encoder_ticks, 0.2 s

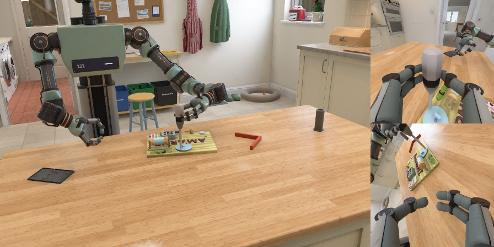R joints 17 -3 92 54 -102 65, 500 -30 105, -2 82 -57, 65 -42 -63, 14, tips 0 -16 129, 12 15 131, -12 15 131. L joints 22 36 70 108 -82 7, 587 293 179, 35 -91 -24, -93 -35 -1, 27, tips 0 21 144, 12 -23 146, -12 -23 146. Torso joints 672. Base. Camera 1845 -94 617, -89 29 -34, 32 95 -4
2243,2019,3097,2668,889,2791,14,0,-16,129,12,15,131,-12,15,131,2301,2454,2843,3278,1111,2130,27,0,21,144,12,-23,146,-12,-23,146,672,0,0,2048

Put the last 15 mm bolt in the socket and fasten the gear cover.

2242,2020,3098,2668,889,2791,14,0,-16,130,12,15,131,-12,15,131,2305,2454,2838,3277,1108,2129,13,0,-9,129,12,3,136,-12,3,136,672,0,0,2048
